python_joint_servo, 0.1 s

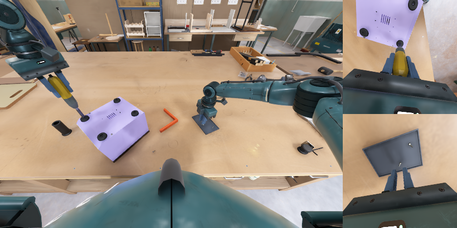R joints 88 29 -113 74 96 -66 -66, 538 -178 45, 0 1 -100, -93 -36 0, 17. L joints 107 66 -90 93 98 -106 -96, 448 384 309, 0 0 -100, -83 56 0, 29. Torso joints 374. Base. Head 0 46. Camera 109 0 543, 69 0 -72, 0 -100 0
right.servo_j([1.534, 0.499, -1.973, 1.297, 1.669, -1.154, -1.152])
right.gripper.move(0.017)
left.servo_j([1.875, 1.153, -1.567, 1.631, 1.713, -1.847, -1.669])
left.gripper.move(0.029)
torso.move(0.374)
base.move(0.000, 0.000, 0.000)
head.move(0.001, 0.803)

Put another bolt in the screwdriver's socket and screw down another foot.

right.servo_j([1.533, 0.497, -1.972, 1.293, 1.670, -1.155, -1.154])
left.servo_j([1.866, 1.157, -1.570, 1.635, 1.709, -1.832, -1.670])
left.gripper.move(0.000)
head.move(0.002, 0.801)
